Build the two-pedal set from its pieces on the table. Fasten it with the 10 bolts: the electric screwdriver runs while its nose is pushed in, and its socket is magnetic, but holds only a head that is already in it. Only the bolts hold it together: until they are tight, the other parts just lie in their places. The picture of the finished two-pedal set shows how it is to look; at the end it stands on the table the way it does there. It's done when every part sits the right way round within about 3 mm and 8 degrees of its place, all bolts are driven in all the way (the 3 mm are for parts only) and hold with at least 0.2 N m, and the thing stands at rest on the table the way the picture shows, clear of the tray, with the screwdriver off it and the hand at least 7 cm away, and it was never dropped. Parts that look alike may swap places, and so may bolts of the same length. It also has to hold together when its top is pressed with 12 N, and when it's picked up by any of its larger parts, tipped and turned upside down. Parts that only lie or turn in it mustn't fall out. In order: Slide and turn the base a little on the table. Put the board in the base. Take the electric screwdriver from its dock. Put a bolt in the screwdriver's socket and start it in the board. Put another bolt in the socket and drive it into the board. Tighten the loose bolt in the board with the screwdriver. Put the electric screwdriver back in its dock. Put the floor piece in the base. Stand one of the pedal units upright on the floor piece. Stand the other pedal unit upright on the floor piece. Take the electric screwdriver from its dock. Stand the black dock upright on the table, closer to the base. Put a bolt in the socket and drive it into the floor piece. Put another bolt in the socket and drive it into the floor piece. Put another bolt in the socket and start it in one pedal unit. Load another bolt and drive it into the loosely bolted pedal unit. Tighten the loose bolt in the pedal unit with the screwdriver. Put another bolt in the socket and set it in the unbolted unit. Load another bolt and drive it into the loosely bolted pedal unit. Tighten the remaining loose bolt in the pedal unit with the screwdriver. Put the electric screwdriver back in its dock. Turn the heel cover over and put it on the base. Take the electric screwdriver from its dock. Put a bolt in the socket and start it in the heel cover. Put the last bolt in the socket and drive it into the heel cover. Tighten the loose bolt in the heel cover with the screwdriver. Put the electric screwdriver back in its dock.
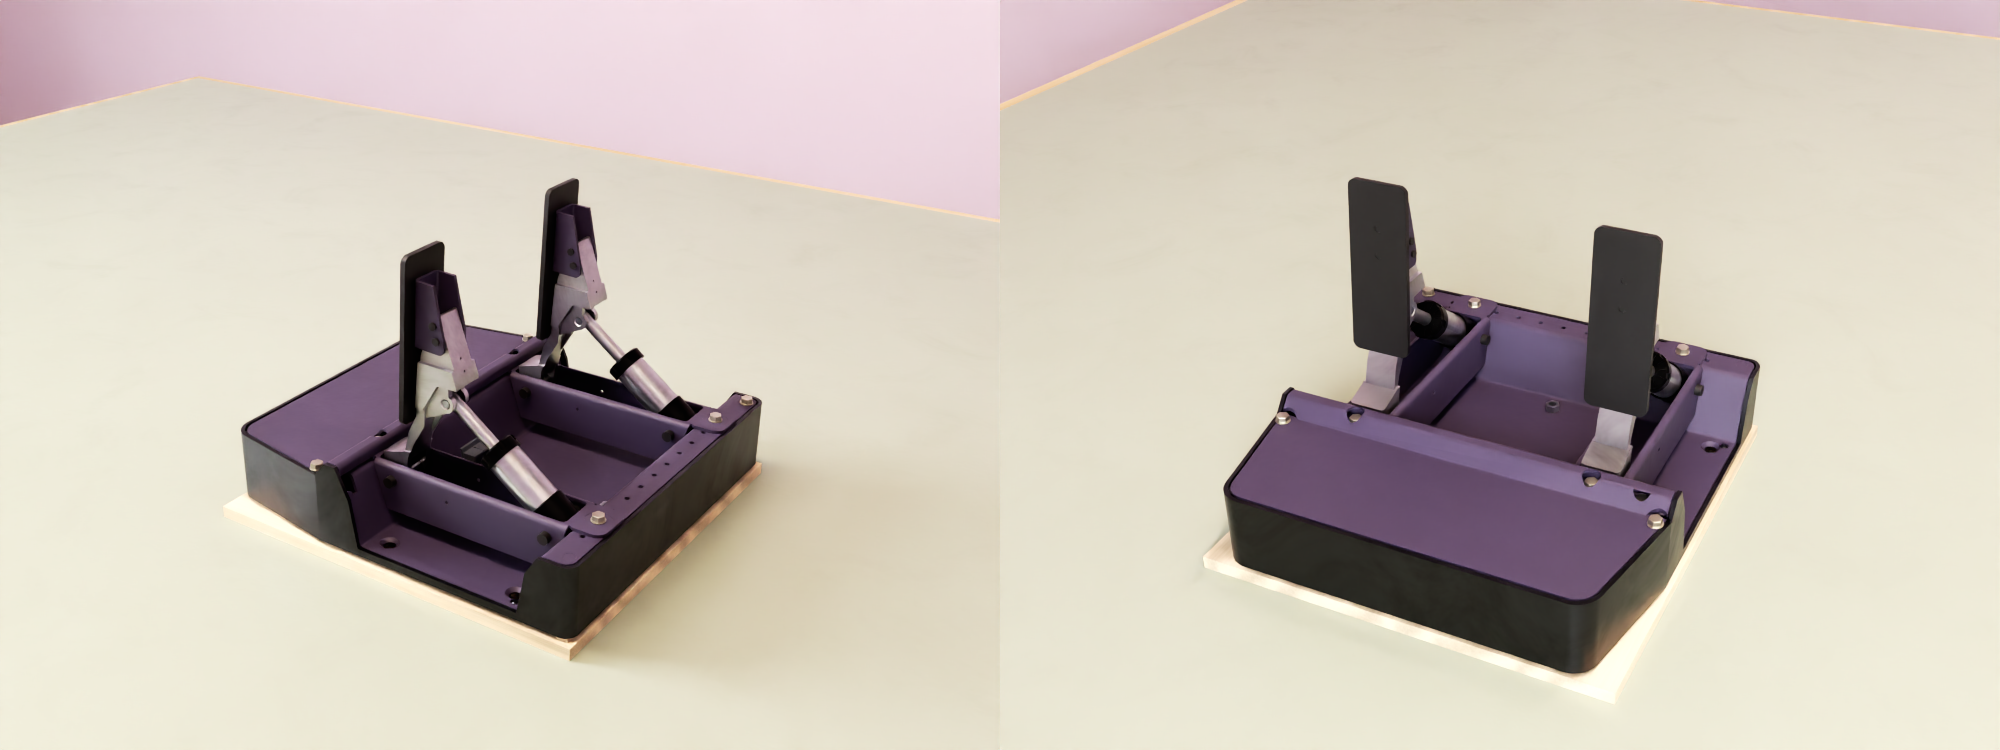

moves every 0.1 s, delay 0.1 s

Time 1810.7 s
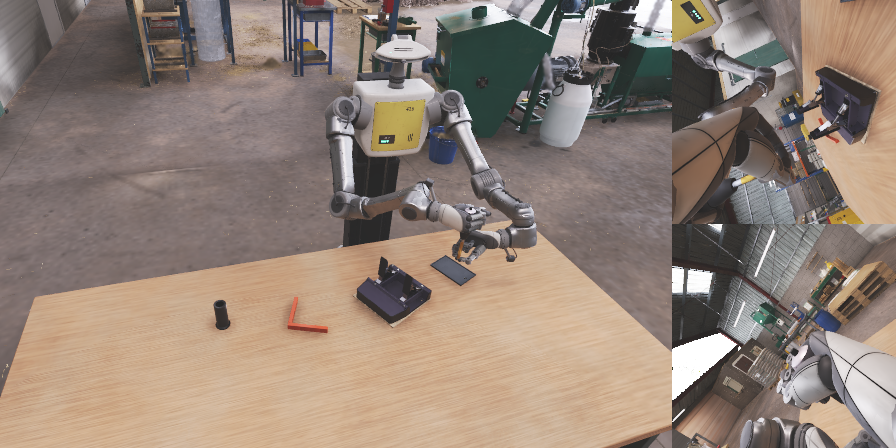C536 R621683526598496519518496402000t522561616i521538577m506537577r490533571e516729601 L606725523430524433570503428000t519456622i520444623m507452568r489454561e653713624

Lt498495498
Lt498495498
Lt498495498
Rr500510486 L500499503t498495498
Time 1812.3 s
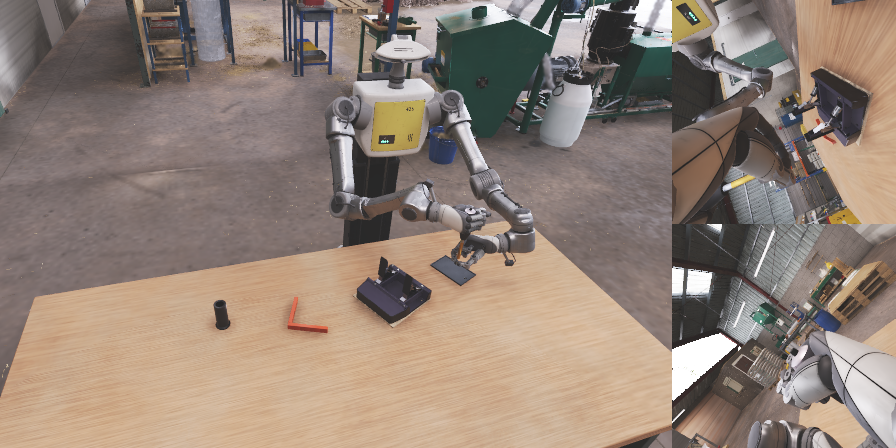C536 R621683526598496519518496402000t522561616i521537577m506537577r490533571e516729601 L606730522430523433570503428000t519456622i520444623m507452570r489454562e652713623

Lt498495498i500504498
Lt498495498
Ri501512485 Lt498495498m500500499
Lt498495498r500500499
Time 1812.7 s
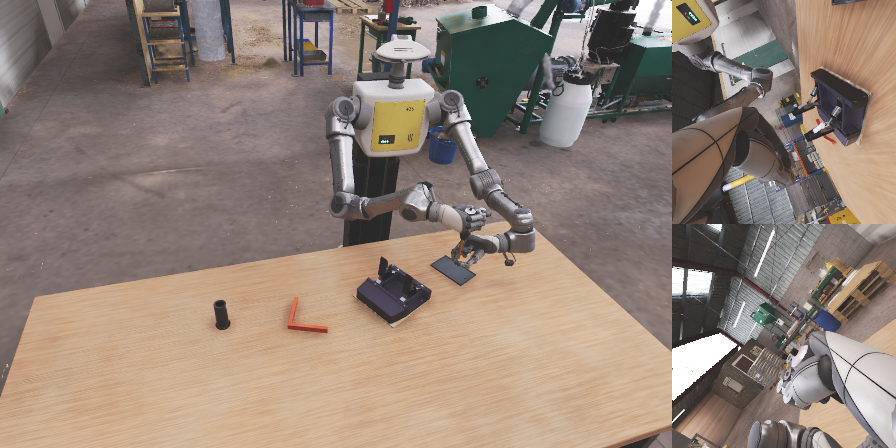C536 R621683526598496519518496402000t522561616i521537577m506537577r490533571e516729601 L606730522430523433570503428000t519456622i520444623m507452570r489454562e652713623

Lt498495498
Lt498495498m500500499
Lt498495498
Lt498495498
Lt498495498
Rm500508483 Lt498495498
Lt498495498
R500496502i500512484 Lt498495498
R500493501 Lt498495498i501505498
R499488499 Lt498495498
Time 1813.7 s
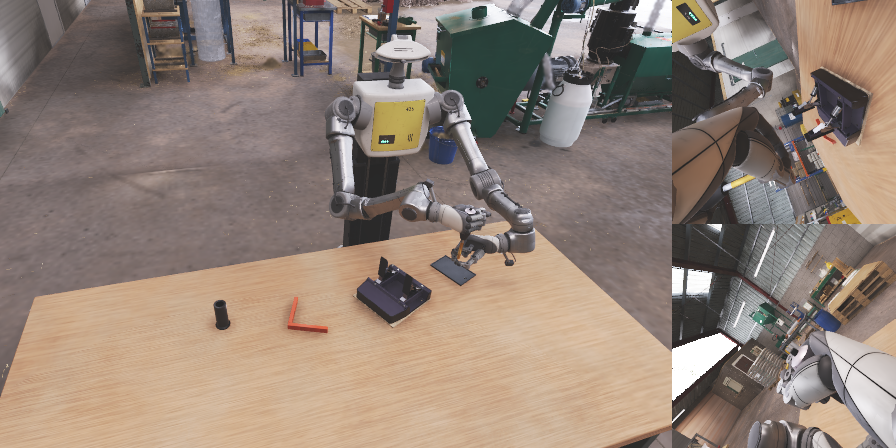C536 R621683526598496519518497402000t522561616i521538577m506537577r490533571e516729601 L606730522430523433570503428000t519456622i520444623m507452569r489454561e652713623

R498483497 Lt498495498
R496478493 Lt498495498
R495476489 Lt498495498
R495478487e496479483 Lt498495498
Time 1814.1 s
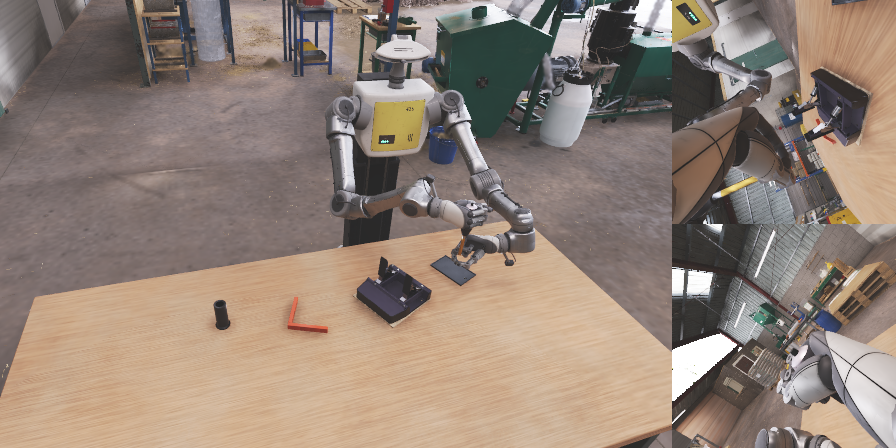C536 R620676523598496519518497402000t522561616i521538577m506537577r490533571e516723597 L606730522430523433570503428000t519456622i520444623m507452569r489454561e652713623

R495481488 Lt498495498
R496486491 Lt498495498
R498490495i501512484 Lt498495498
R499495498 Lt498495498
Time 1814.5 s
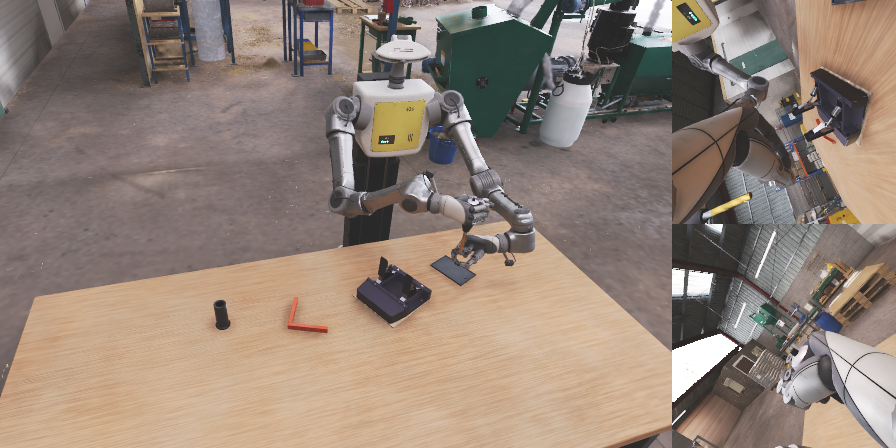C536 R618670519598496519519496402000t522561616i521538577m506537577r490533571e515719593 L606730522430523433570503429000t519456622i520444623m507452569r489454561e652713623

Lt498495498
Lt498495498
Lt498495498
Lt498495498
Lt498495498
Lt498495498
Lt498495498
Rm500508484 Lt498495498
Lt498495498
Lt498495498
Ri502512485 Lt498495498
Lt498495498
Lt498495498
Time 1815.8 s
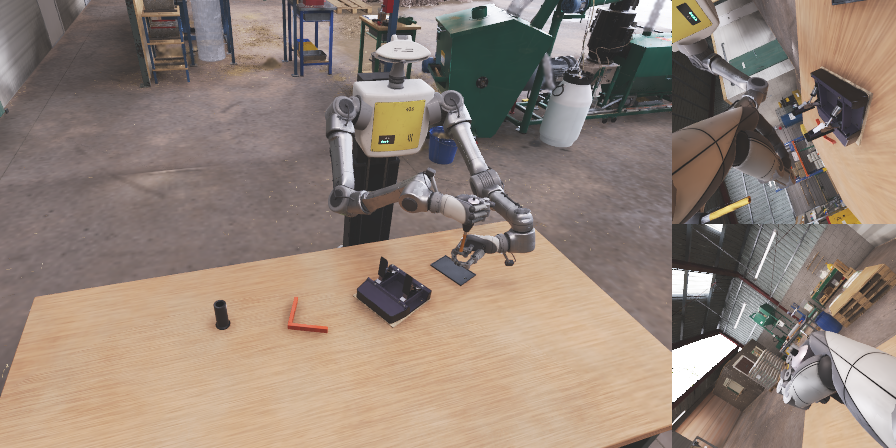C536 R618669518598496519518496402000t522561617i521538577m506537577r490533571e515718593 L606730522430523433570503428000t519456622i520444623m507452569r489454561e652713623

Lt498495498
Lt498495498
Lt498495498
Lt498495498
Lt498495498
Ri501512485 Lt498495498
Lt498495498
Lt498495498
Lt498495498
Lt498495498
Lt498495498
Lt498495498
Rm501508484 Lt498495498
Lt498495498
Lt498495498
Lt498495498
Lt498495498
Lt498495498
Lt498495498
Lt498495498
Ri500512484 Lt498495498
Lt498495498
Lt498495498
Lt498495498
Lt498495498
Rm500508483 Lt498495498
Lt498495498
Ri501512484 Lt498495498
Lt498495498
R500500503 Lt498495498
R501502505 L499499502500499500500t498495498
R503507509 L499499502500498500500t498495498
R505512514 L499499503499497500500t498495498
R505517517r499510487 L499498503499497500500t498495498
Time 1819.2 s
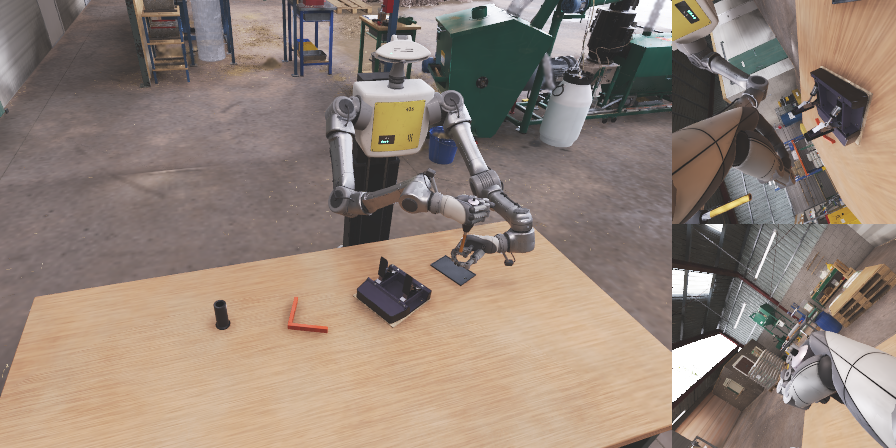C536 R619672520598496518518497402000t522561617i521538577m506537577r490533571e516721595 L606730522431523431571503430000t519456622i520444623m507452569r489454561e652715625

R505521517 Lt498495498
R503521514 L499498501500498500500t498495498
R502518510 Lt498495498
R501512507m500508484 Lt498495498
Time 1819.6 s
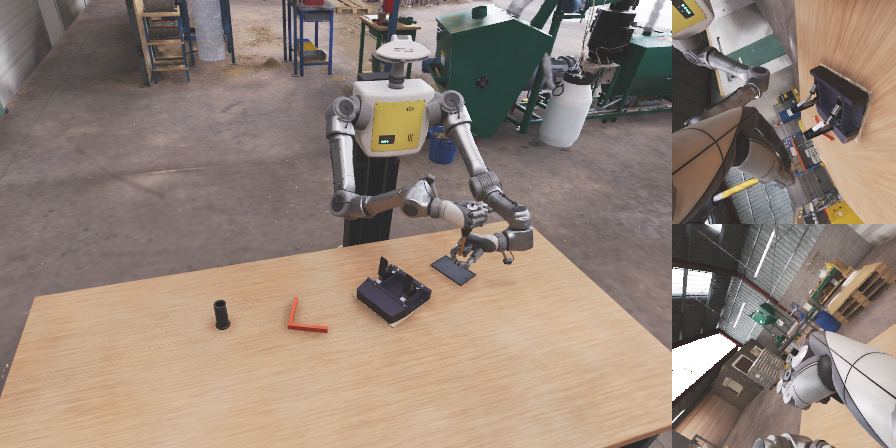C536 R621680525598496518518497402000t522561617i521538577m506537577r490533571e516728601 L605730522434523429573503432000t519456622i520444623m507452569r489454561e653717626

R500507504 Lt498495498
R500502502 Lt498495498
Ri502512484 Lt498495498
Lt498495498
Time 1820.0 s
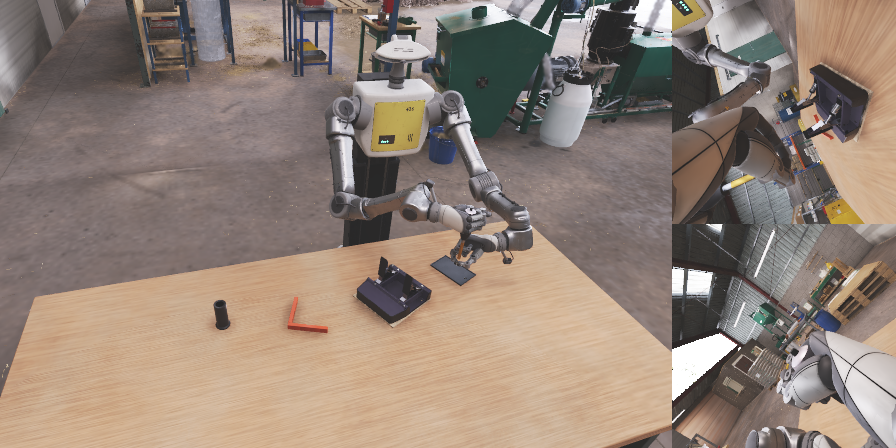C536 R622684526598496519518496402000t522561617i521538577m506537577r490533571e516729602 L605730522434523429574503432000t519456622i520444623m507452569r489454561e653717626

R499499502500500501500r500511487 Lt498495498
Lt498495498
Lt498495498
Lt498495498
R500498501 Lt498495498
Lt498495498
Lt498495498
